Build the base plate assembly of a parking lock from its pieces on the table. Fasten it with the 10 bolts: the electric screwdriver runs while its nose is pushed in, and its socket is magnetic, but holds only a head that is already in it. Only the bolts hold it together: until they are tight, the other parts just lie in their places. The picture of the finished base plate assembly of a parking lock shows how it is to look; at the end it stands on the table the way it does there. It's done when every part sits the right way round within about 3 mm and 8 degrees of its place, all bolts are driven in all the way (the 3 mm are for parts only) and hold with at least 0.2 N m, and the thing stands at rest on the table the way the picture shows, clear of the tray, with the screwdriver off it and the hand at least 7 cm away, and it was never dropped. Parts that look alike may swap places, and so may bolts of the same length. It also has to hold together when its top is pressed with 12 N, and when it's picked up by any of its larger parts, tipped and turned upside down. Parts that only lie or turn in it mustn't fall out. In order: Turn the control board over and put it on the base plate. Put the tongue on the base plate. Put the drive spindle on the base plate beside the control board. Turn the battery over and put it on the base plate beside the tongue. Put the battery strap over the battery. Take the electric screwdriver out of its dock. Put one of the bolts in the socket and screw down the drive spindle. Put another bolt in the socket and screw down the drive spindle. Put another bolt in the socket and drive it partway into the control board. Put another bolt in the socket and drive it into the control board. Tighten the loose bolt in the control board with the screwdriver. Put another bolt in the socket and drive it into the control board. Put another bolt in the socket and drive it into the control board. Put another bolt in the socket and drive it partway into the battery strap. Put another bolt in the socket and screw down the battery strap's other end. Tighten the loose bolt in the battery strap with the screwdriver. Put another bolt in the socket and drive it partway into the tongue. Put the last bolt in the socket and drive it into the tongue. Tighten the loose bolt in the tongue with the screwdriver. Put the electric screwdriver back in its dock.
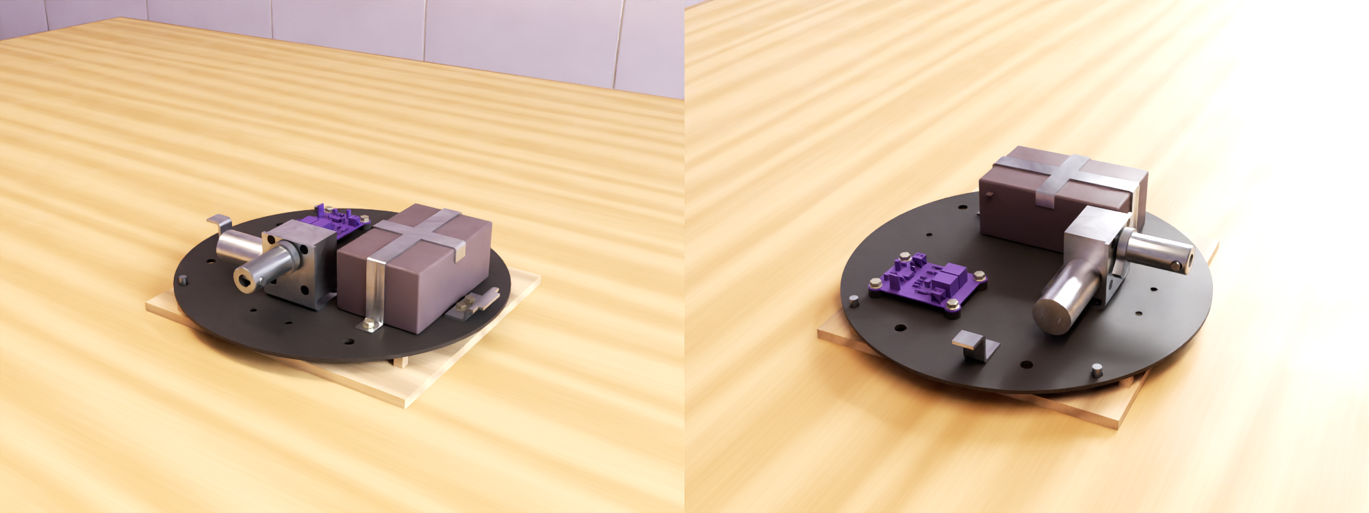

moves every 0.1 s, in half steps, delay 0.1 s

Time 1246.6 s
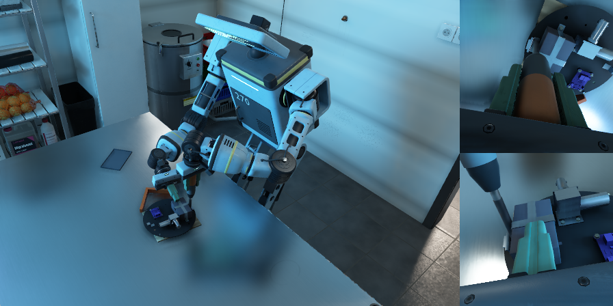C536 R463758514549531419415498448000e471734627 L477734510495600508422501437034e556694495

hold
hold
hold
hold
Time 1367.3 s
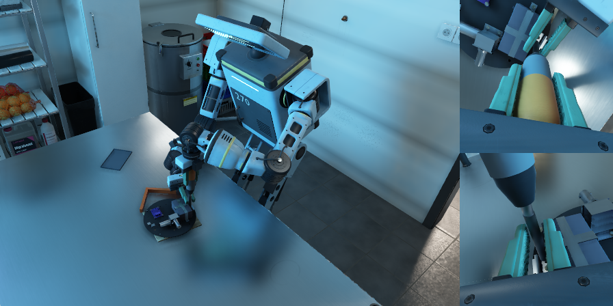C536 R476756511541525412410500457018e483741631 L476731513496600501571502570034e551695497

L500492500
hold
hold
hold
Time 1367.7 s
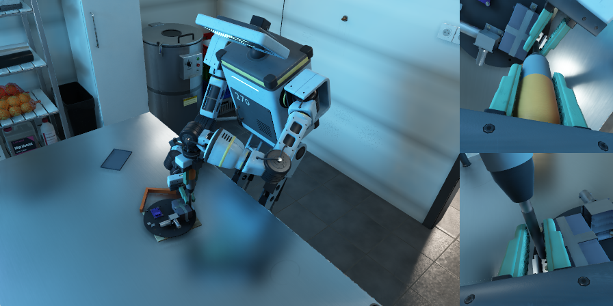C536 R476756511541525412410500457018e483741631 L476730513496600501571502570034e551695497

hold
hold
hold
hold
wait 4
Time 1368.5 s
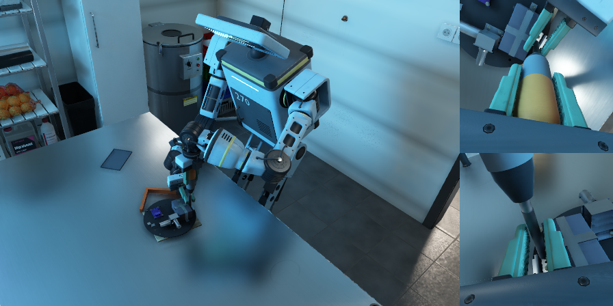C536 R476756511541525412410500457018e483741631 L476730513496600501571502570034e551695497

hold
hold
hold
hold
hold
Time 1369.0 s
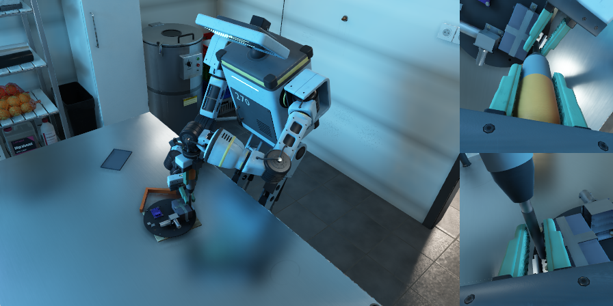C536 R476756511541525412410500457018e483741631 L476730513496600501571502570034e551695497

hold
hold
hold
hold
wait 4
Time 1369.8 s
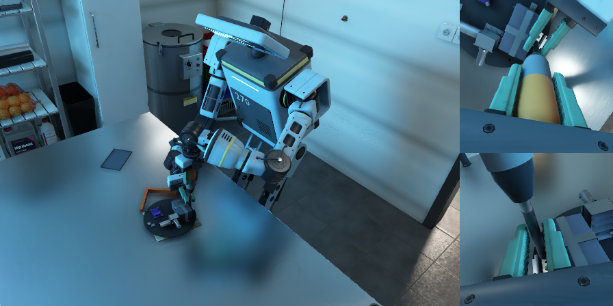C536 R476756511541525412410500457018e483741631 L476730513496600501571502570034e551695497

hold
hold
hold
hold
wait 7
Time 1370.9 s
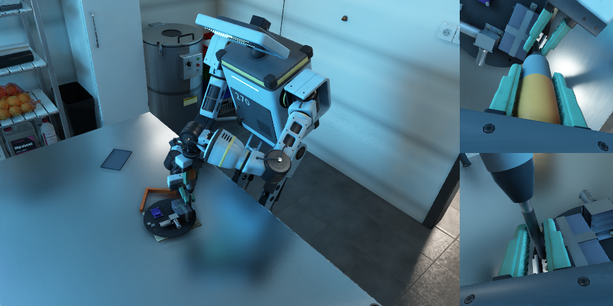C536 R476756511541525412410500457018e483741631 L476730513496600501571502570034e551695497

hold
hold
hold
hold
hold
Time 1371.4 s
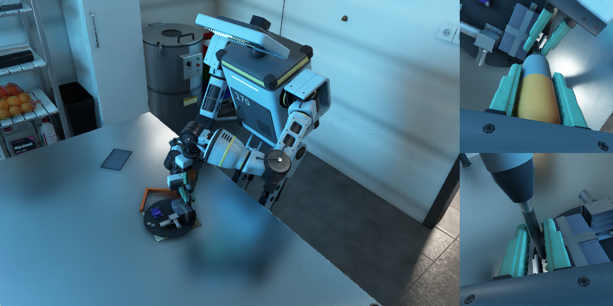C536 R476756511541525412410500457018e483741631 L476730513496600501571502570034e551695497

hold
hold
hold
hold
hold
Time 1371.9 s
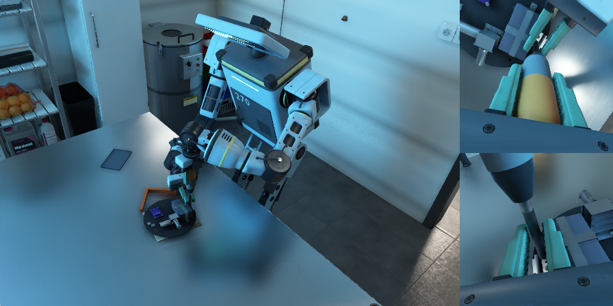C536 R476756511541525412410500457018e483741631 L476730513496600501571502570034e551695497

hold
hold
hold
hold
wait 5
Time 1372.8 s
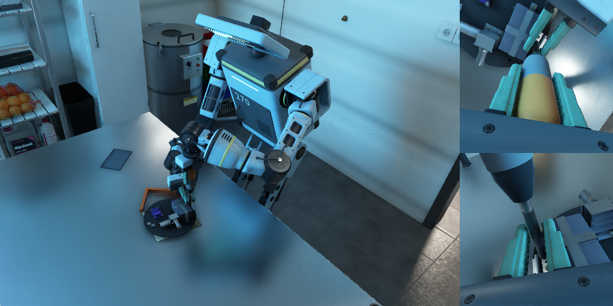C536 R476756511541525412410500457018e483741631 L476730513496600501571502570034e551695497

hold
hold
hold
hold
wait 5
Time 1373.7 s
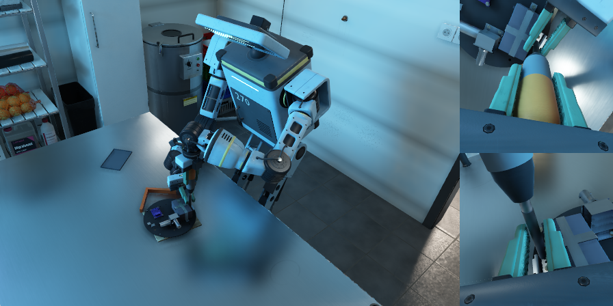C536 R476756511541525412410500457018e483741631 L476730513496600501571502570034e551695497

hold
hold
hold
hold
hold
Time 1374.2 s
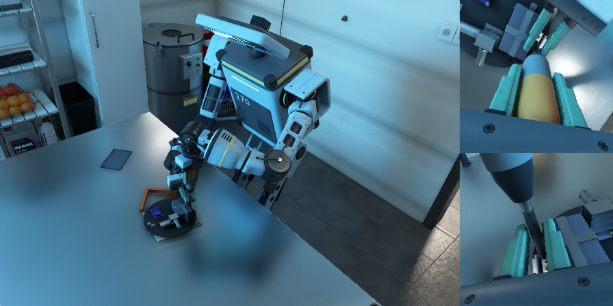C536 R476756511541525412410500457018e483741631 L476730513496600501571502570034e551695497

hold
hold
R498498504
R494496509
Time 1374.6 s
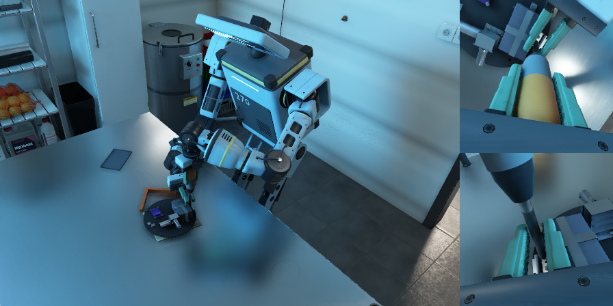C536 R476756511541525412410500457018e483741631 L476730513496600501571502570034e551695497

R490492520
R486486528 L500496500
R482482533 L500490500e501490494
R478480537500498500503 L500482500
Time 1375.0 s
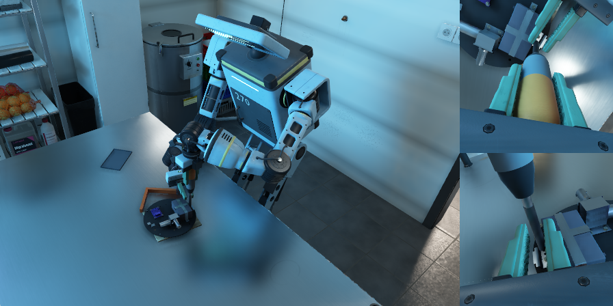C536 R474753516541525412410500457018e482742634 L476730513496600501571502570034e551695497

R471484542499494498500 L500468500
R464486545496490498494 L500456500e498472494
R459490549496488498500 L500448500e497456490
R456492551497484500500 L503446500e500448487
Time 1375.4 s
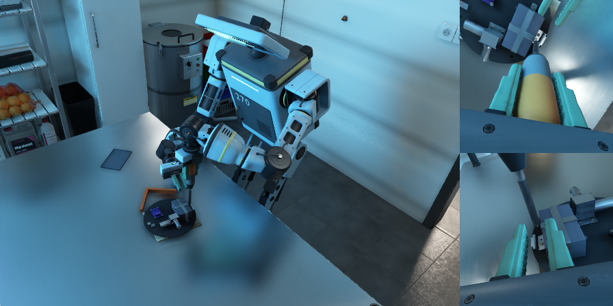C536 R468750524545524414411500454021e477743641 L476724513496600501571502570034e551691496

R453496553499482498500 L504446502e499448488
R451492552498484497500 L503444500e500446490
R455494549498484497500 L498450504500508500500e495448494
R455492547496484498500 L491458512500520500500e490450500
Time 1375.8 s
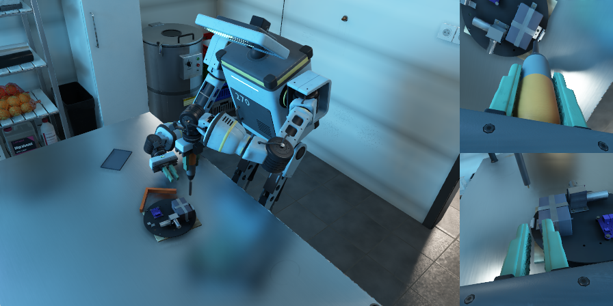C536 R458749536555522419417500444015e469741645 L477712513496600501571502570034e551679494

R465494537496488498500 L480474523499540498500e480456507
R476496525499492498500 L470488533497560500500
R491502514 L466500541497572500500
R496500505500498500500 L463502543497576500500e456492525
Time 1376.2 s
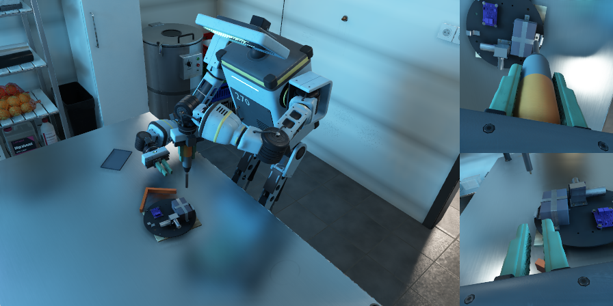C536 R451748544562519424423500437015e463738647 L473707518497600501588502547034e546671495

R500500500 L461504545499576498500
L461502545499578498500
L463502543499578498500
L464502545497578500500
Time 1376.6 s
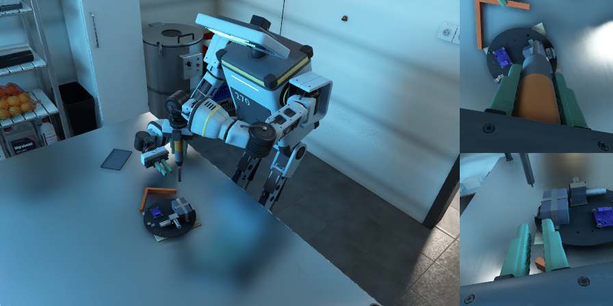C536 R450748544563519425423500436015e463738647 L463708529499600501599501483034e536670501

L464504545499576498500e458490534
L464502542499574498500
L471500532500560500500
L480500523500542500500
